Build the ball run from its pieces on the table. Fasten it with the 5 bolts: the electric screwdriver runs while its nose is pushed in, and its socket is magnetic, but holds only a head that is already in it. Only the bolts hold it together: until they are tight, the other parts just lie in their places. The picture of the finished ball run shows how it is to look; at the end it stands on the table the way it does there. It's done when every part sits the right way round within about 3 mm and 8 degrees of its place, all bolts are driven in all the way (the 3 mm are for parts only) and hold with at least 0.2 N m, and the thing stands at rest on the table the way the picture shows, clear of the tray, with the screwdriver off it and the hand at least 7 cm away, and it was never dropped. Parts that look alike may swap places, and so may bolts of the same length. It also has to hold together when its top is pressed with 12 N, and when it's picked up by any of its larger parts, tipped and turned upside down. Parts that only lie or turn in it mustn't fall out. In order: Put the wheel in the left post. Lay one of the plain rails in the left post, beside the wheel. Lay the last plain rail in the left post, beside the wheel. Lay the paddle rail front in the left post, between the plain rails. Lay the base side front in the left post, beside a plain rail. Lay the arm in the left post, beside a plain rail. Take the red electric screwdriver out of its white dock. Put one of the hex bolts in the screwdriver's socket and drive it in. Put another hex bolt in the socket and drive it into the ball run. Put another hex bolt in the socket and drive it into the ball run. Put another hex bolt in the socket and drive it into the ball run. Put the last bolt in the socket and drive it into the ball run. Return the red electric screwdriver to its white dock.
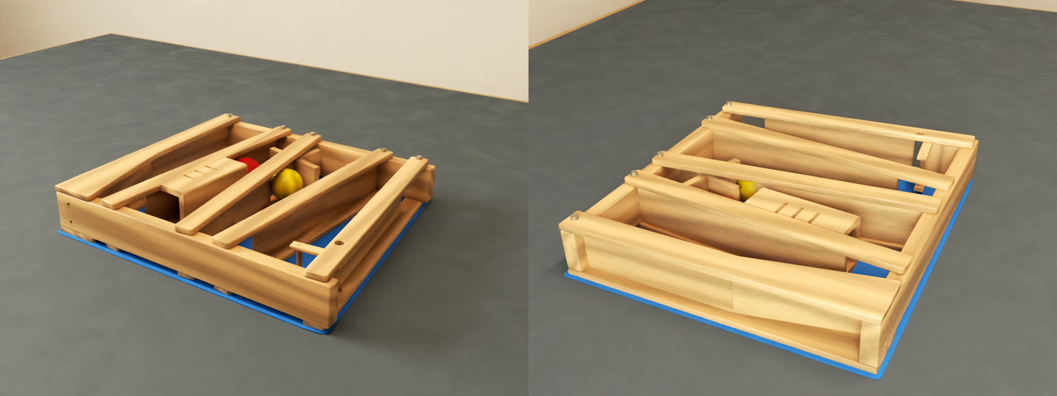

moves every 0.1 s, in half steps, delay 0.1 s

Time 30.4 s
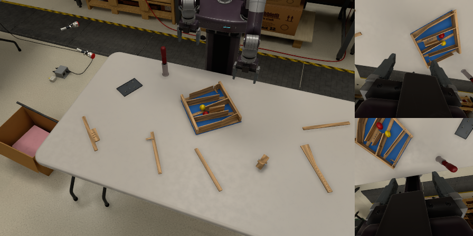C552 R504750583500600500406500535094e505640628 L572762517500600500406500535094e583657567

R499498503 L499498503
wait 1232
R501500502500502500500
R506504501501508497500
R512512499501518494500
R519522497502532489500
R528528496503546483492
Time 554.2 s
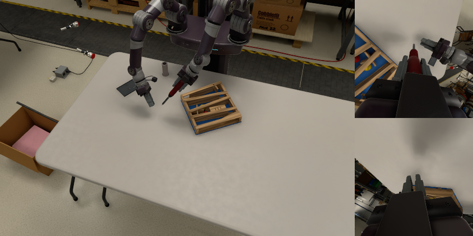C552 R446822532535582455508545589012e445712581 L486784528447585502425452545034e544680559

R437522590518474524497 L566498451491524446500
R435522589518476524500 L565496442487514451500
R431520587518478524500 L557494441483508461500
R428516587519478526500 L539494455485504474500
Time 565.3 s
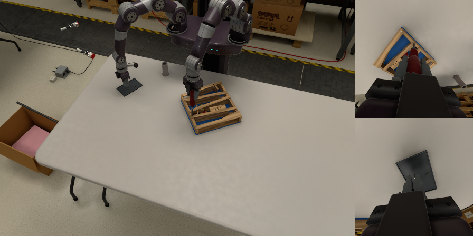C552 R402831583500600500452500588010e426709596 L506787513498600498422499563034e539681553

L503498501
hold
hold
hold
hold
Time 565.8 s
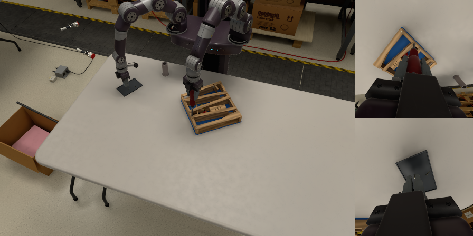C552 R402831583500600500452500588010e426709596 L506787513498600498422499563034e539681553

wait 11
L501498502
L501500502
L501502502
hold
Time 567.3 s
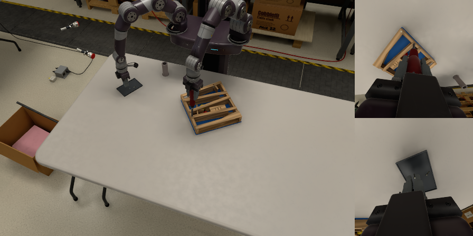C552 R402831583500600500452500588010e426709596 L506787513498600498422499563033e539681553

hold
L504500502500500500500
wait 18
L503502501
L503506501
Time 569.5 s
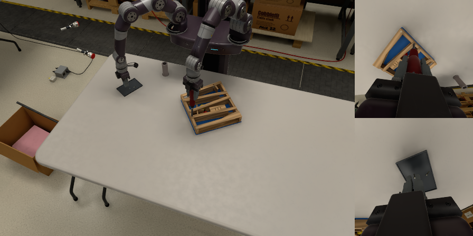C552 R402831583500600500452500588010e426709596 L506788513498600498422499563034e539681553

L503508501
hold
L504506502
L504508502
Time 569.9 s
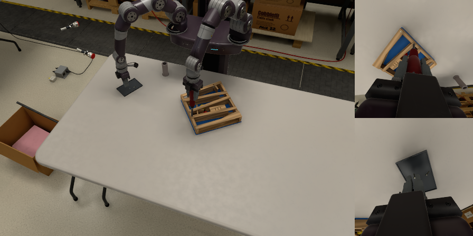C552 R402831583500600500452500588010e426709596 L506788513498600498422499563034e539682552

L503508501
L503508501
hold
L504508502
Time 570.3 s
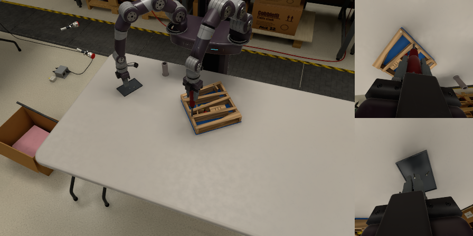C552 R402831583500600500452500588010e426709596 L506789513498600498422499563034e539682552

L504510502
hold
hold
hold
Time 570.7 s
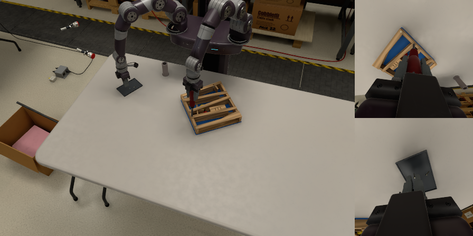C552 R402831583500600500452500588010e426709596 L506789513498600498422499563034e539682552

hold
hold
hold
L504510502
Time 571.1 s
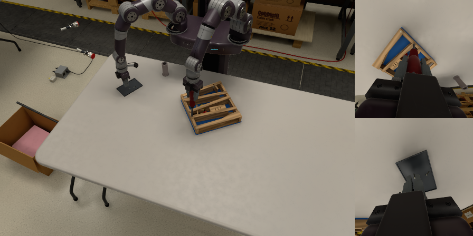C552 R402831583500600500452500588010e426709596 L506789513498600498422499563034e539682552

hold
hold
hold
hold
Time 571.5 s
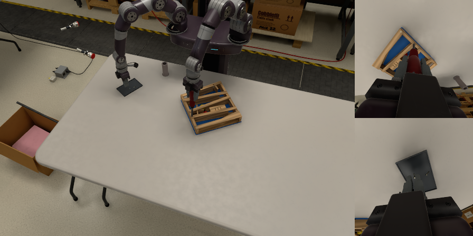C552 R402831583500600500452500588010e426709596 L506789513498600498422499563034e538682552

hold
L504510502
hold
hold
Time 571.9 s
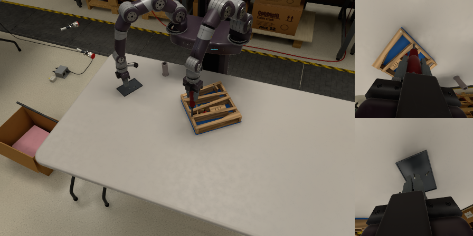C552 R402831583500600500452500588010e426709596 L506789513498600498422499563034e538682552

hold
hold
L504510502
hold
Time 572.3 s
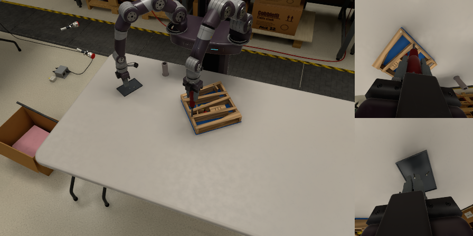C552 R402831583500600500452500588010e426709596 L506789513498600498422499563034e538683552

hold
hold
hold
hold
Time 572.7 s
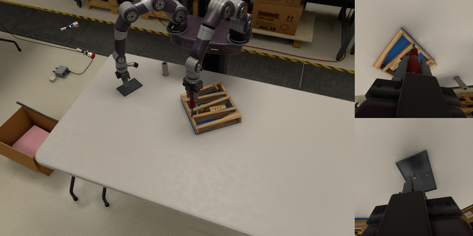C552 R402831583500600500452500588010e426709596 L506789513498600498422499563034e538683552

L504510502
hold
hold
hold
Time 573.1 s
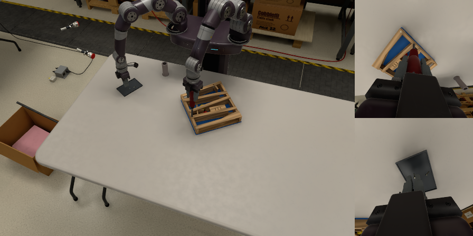C552 R402831583500600500452500588010e426709596 L506790513498600498422499563034e538683552

hold
hold
L504510502
hold
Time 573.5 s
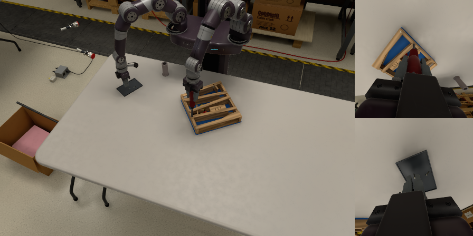C552 R402831583500600500452500588010e426709596 L506790513498600498422499562034e538683552

hold
hold
hold
Le499514503
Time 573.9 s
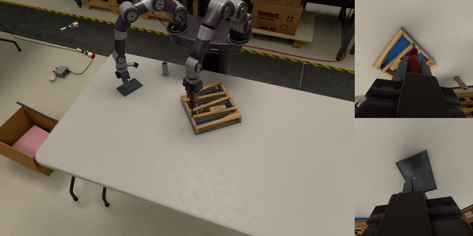C552 R402831583500600500452500588010e426709596 L506790513498600498422499563034e538683552

hold
hold
hold
hold
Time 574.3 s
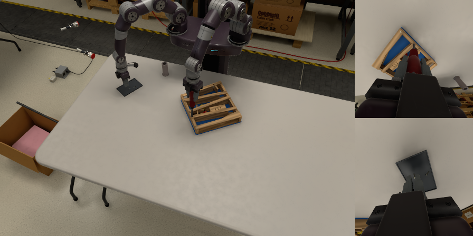C552 R402831583500600500452500588010e426709597 L506790513498600498422499563034e539684553

hold
hold
hold
hold
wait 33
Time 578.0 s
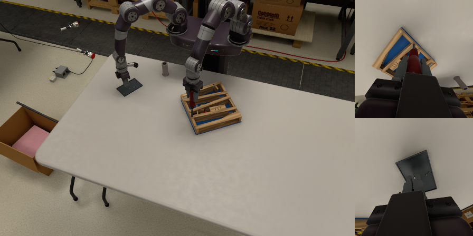C552 R402831583500600500452500588010e426709597 L506790513498600498422499563034e539684553

hold
hold
hold
hold
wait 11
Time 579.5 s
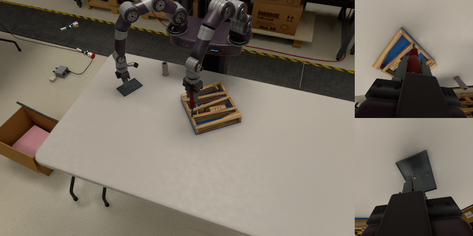C552 R402831583500600500452500588010e426709597 L506790513498600498422499563034e539684553

hold
hold
hold
hold
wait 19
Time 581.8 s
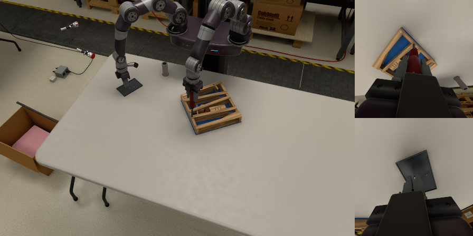C552 R402831583500600500452500588010e426709597 L506790513498600498422499563034e539684553

hold
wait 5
R501500502 L504508502
R501508502 L504506502
R503518501 L504504502
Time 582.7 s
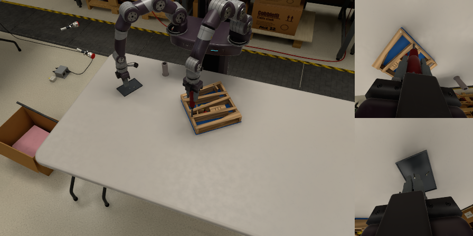C552 R402831583500600500452500588010e426710597 L506790513498600498422499563034e539684553

R503528501 L502498503
R503534501 L502494503
R503530501 L504492502
R500522500 L504488502
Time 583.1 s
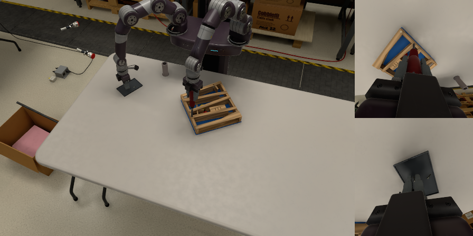C552 R402838583500600500452500588010e424716596 L506789513498600498422500563034e539683553

R501512502 L503480501
R501504502 L503472501
L504468502
R503500501 L502466503
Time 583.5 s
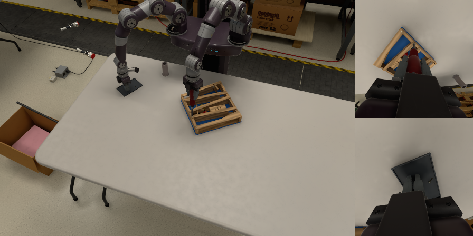C552 R401841583500600500452500588010e424718596 L506785513498600498422499563034e540680555

R503500501 L501468502
L503478501
L503488501
hold
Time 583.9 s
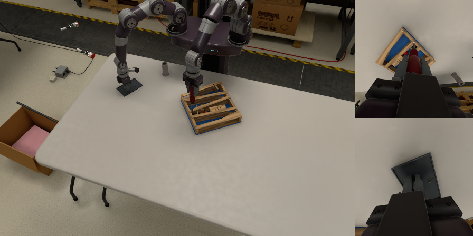C552 R402841583500600500452500588010e424719595 L506780513498600498422499563034e542678556

hold
hold
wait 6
R503500501500500500497
hold
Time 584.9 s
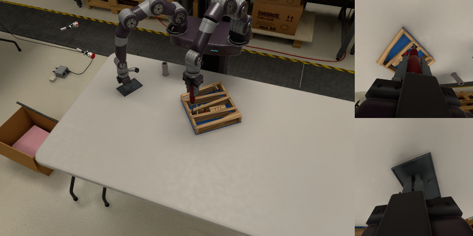C552 R402841583500600500452500588003e424719595 L506780513498600498422499563034e542678556

R503500501500500500497
hold
hold
hold
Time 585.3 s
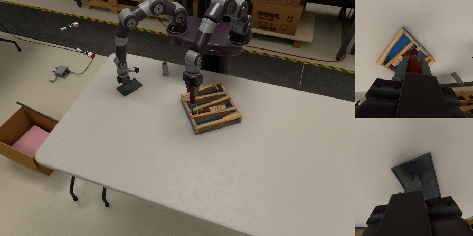C552 R402841583500600500452500588002e424719595 L506780513498600498422499563034e542678556

hold
R501500502500500500508
hold
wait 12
R503498501500500500490 L502496506501500502500
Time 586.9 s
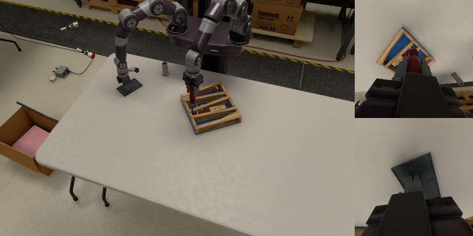C552 R402841583500600500452500588002e424719595 L506780513498600498422499563034e542678556

R503494501 L499496517506500506500
R503484501 L496494537512498511500
R506472498 L493494558519496521500
R514464493498504497500 L487496574524494532500
